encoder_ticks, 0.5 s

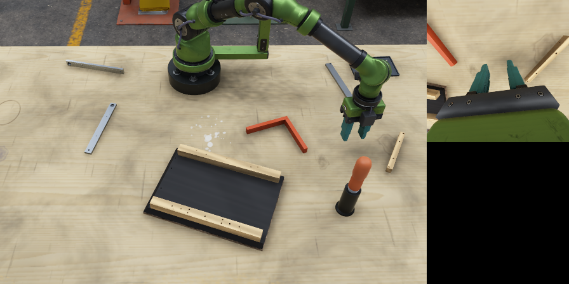R joints -43 49 21 70 -39 75 36, 307 439 69, 1 0 -100, -15 99 0, 39. Camera 1101 52 983, -64 1 -77, 1 100 0
1558,2608,2289,2844,1602,2902,2454,39

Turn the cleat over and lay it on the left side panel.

1534,2650,2276,2772,1618,2910,2522,35
